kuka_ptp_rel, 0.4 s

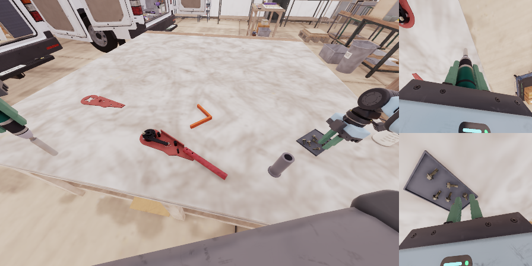R joints 103 80 -83 75 101 -84 -84, 442 -587 42, -6 21 -98, -97 21 10, 19. L joints 134 61 -88 85 96 -105 57, 537 431 247, -1 0 -100, -53 85 0, 30. Torso joints 356. Base. Head -10 49. Camera 208 -14 494, 64 -11 -76, -17 -98 0

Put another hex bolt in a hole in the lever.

R: PTP_REL {A1 -1.30, A2 -0.14, A3 -0.32, A4 0.23, A5 -0.03, A6 1.83, A7 -1.52}
L: PTP_REL {A1 -0.01, A2 -0.06, A3 -0.01, A4 -0.06, A5 -0.01, A6 0.00, A7 0.00}
L: GRIP(0.0)
